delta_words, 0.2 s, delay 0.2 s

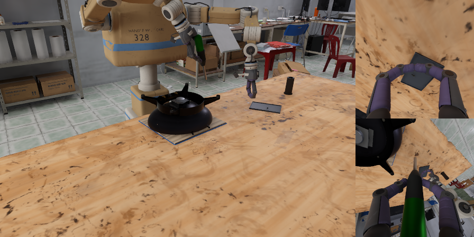R 102 268 1183, 52 84 13, 37 -36 86, 26, tips 0 -22 146, 0 21 146. L 365 488 1241, 9 98 -16, -5 17 98, 0, tips 0 7 130, 0 -6 130. Base. Camera 542, 0 43 90, 100 0 0

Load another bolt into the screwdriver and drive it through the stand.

R right 0 tipaway 0 close 15t500528487i500462479 L left 49 up 29 near 2 tipnear 14 cw 25 tipright 9t500496498i500506496 B500500500
